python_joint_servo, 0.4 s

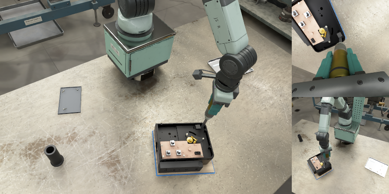R joints 8 34 13 106 -7 41 -37, 471 -10 220, 0 4 -100, -70 71 3, 33. Camera 662 -489 829, -46 40 -80, 57 82 8
arm.servo_j([0.147, 0.594, 0.224, 1.849, -0.126, 0.717, -0.642])
arm.gripper.move(0.033)

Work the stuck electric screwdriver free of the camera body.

arm.servo_j([0.171, 0.599, 0.238, 1.847, -0.111, 0.713, -0.666])
arm.gripper.move(0.023)
